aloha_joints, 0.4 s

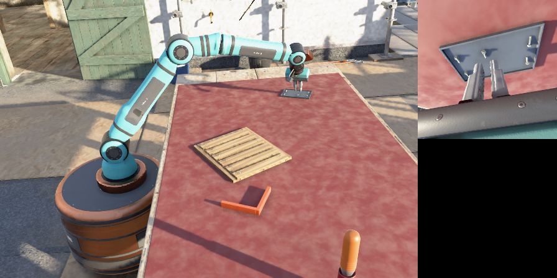R joints -7 35 68 20 67 -66, 1013 187 39, 14 32 -94, -92 39 0, 12. Base. Camera 611 -1668 832, -4 87 -49, 100 0 -8
[-0.122, 0.616, 1.188, 0.349, 1.165, -1.154, 0.11, 0.000, 0.000, 0.000]

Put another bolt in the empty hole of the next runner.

[-0.047, 0.571, 1.355, 0.788, 1.006, -1.488, 0.11, 0.000, 0.000, 0.000]
